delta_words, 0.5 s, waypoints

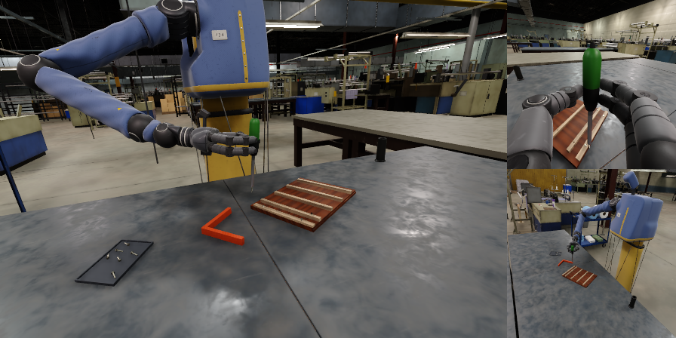R -15 146 679, 98 10 -19, -19 2 -98, 23, tips 0 -24 176, 15 21 178, -15 22 177. Base. Camera 374, -2 31 95, 100 6 0

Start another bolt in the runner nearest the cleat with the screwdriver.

R right 36 down 35 away 39 cw 1 tipright 5 close 15t500524491i500480492m500481493
